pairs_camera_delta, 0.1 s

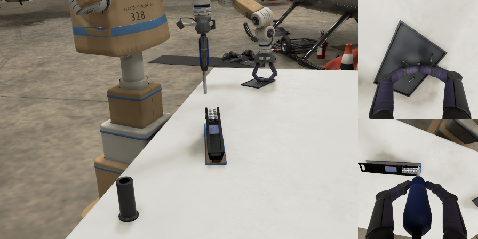R 85 -202 1362, 6 94 35, 4 -35 94, 26, tips 0 -22 146, 0 21 146. L 401 -174 1888, 6 93 37, 99 0 -16, 0, tips 0 9 129, 0 -6 129. Base. Camera 558, -6 -93 -37

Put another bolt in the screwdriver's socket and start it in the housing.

R: position x=+0 y=-1 z=+0 grip=-15 thumb thumb_x=+0 thumb_y=+15 thumb_z=-5 index index_x=+0 index_y=-23 index_z=-10 | L: position x=+0 y=+1 z=+0 rotation rx=+0.0 ry=+0.0 rz=+0.0 thumb thumb_x=+0 thumb_y=-3 thumb_z=-1 index index_x=+0 index_y=+3 index_z=-2
